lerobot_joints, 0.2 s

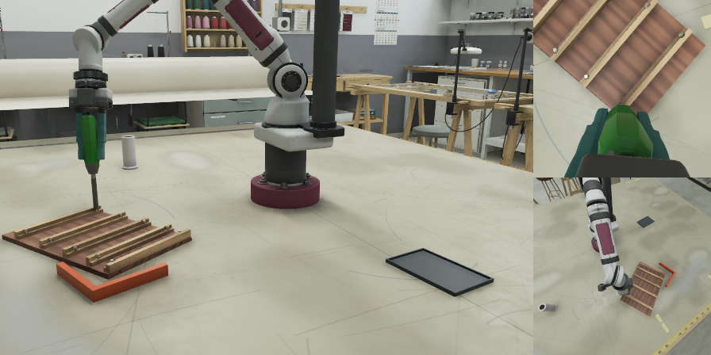R joints 15 33 94 2 61 -108, 440 -56 143, 10 23 -97, 91 -42 0, 29. Camera 574 1058 379, -43 -87 -26, -90 44 0
{"j1.pos": 15.0, "j2.pos": 33.3, "j3.pos": 94.1, "j4.pos": 2.1, "j5.pos": 60.7, "j6.pos": -107.9, "grip.pos": 36}

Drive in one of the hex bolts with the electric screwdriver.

{"j1.pos": 15.0, "j2.pos": 33.7, "j3.pos": 94.5, "j4.pos": 2.7, "j5.pos": 59.7, "j6.pos": -107.9, "grip.pos": 0}
